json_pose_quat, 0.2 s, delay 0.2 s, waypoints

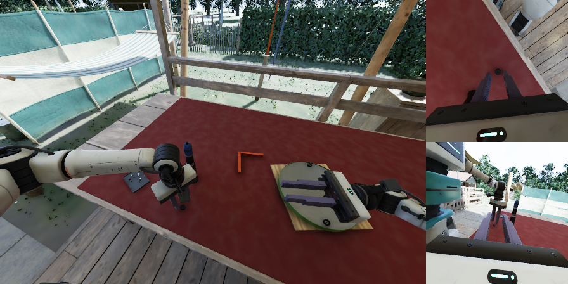R 368 -186 209, -1 100 0, 100 1 0, 32. L 373 146 50, 0 0 -100, -71 71 0, 36. Base. Camera 152 8 588, 72 7 -69, 9 -100 0
{"right": {"position": [0.368, -0.186, 0.209], "rotation": [0.500, -0.498, -0.503, -0.499], "gripper": 0.032}, "left": {"position": [0.373, 0.146, 0.050], "rotation": [0.001, -0.384, 0.923, 0.001], "gripper": 0.036}, "base": [0.000, 0.000, 0.000]}

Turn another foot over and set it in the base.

{"left": {"position": [0.373, 0.148, 0.044], "rotation": [0.002, -0.383, 0.924, 0.000], "gripper": 0.030}}
